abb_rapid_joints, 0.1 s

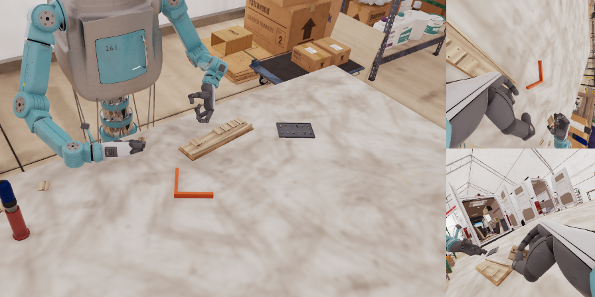R joints 27 28 -21 76 120 -57 -26, 503 -112 131, -23 93 -29, 90 32 30, 0, tips 17 36 106, 19 54 108, 7 45 63. L joints 9 26 -8 118 62 -64 104, 464 114 156, 21 -98 -1, -51 -12 85, 30, tips 16 -16 107, 16 -78 107, 7 -43 74. Torso joints 291. Base. Camera 1553 -586 1060, -61 47 -64, 58 81 6
T_ROB_R: MoveAbsJ [27.5,27.7,-21.5,76.4,120.3,-57.2,-25.9], vmax, fine, tool0;
T_ROB_R: g_MoveTo 0.0;
T_ROB_R: Set_thumb [17.4,36.2,106.0];
T_ROB_R: Set_index [18.8,53.8,108.1];
T_ROB_R: Set_middle [6.7,45.0,62.6];
T_ROB_L: MoveAbsJ [8.8,25.7,-8.1,118.0,62.1,-64.1,104.5], vmax, fine, tool0;
T_ROB_L: g_MoveTo 29.6;
T_ROB_L: Set_thumb [16.2,-15.8,107.2];
T_ROB_L: Set_index [16.0,-77.6,107.5];
T_ROB_L: Set_middle [6.6,-43.3,74.3];
Set_torso [290.8];
Set_base [0.0,0.0,0.0];

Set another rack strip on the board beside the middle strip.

T_ROB_R: MoveAbsJ [20.1,20.1,-18.8,82.3,125.2,-47.7,-25.7], vmax, fine, tool0;
T_ROB_R: Set_thumb [18.1,41.0,103.6];
T_ROB_R: Set_index [19.3,48.9,105.7];
T_ROB_R: Set_middle [6.7,44.3,63.2];
T_ROB_L: MoveAbsJ [8.5,19.7,-8.2,114.9,66.2,-63.4,111.4], vmax, fine, tool0;
T_ROB_L: g_MoveTo 29.8;
T_ROB_L: Set_thumb [16.3,-15.6,107.2];
T_ROB_L: Set_index [16.0,-77.7,107.5];
T_ROB_L: Set_middle [6.6,-43.3,74.4];
